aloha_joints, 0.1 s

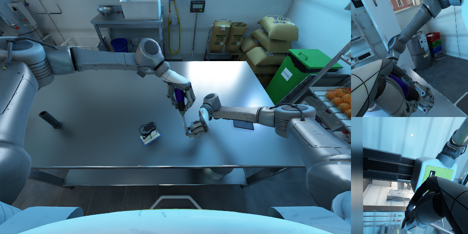R joints 55 39 -87 71 -20 97 -3, 440 -49 128, -38 88 -29, -88 -25 41, 0, tips 19 45 122, 20 57 123, 7 49 67, -12 47 60. L joints 83 46 -89 92 -36 55 118, 493 -24 257, -31 -11 -94, 22 96 -18, 20, tips 16 -33 132, 26 -71 134, 7 -69 133, -12 -46 60. Torso joints 723. Base. Head 0 52. Camera 132 0 655, 61 0 -79, 0 -100 0
[1.449, 0.795, -1.546, 1.597, -0.627, 0.956, 2.062, 0.20, 0.016, -0.033, 0.132, 0.026, -0.071, 0.134, 0.007, -0.069, 0.133, -0.012, -0.046, 0.060, 0.960, 0.681, -1.524, 1.241, -0.352, 1.702, -0.058, 0.00, 0.019, 0.045, 0.122, 0.020, 0.057, 0.123, 0.007, 0.049, 0.067, -0.012, 0.047, 0.060, 0.723, 0.000, 0.000, 0.000, 0.000, 0.908]

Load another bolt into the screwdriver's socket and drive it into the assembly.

[1.454, 0.796, -1.553, 1.602, -0.631, 0.948, 2.075, 0.05, 0.007, -0.063, 0.120, 0.023, -0.055, 0.129, 0.007, -0.060, 0.130, -0.012, -0.046, 0.060, 0.960, 0.681, -1.524, 1.241, -0.352, 1.701, -0.058, 0.00, 0.021, 0.051, 0.119, 0.020, 0.052, 0.120, 0.007, 0.048, 0.068, -0.012, 0.047, 0.060, 0.723, 0.000, 0.000, 0.000, 0.000, 0.908]
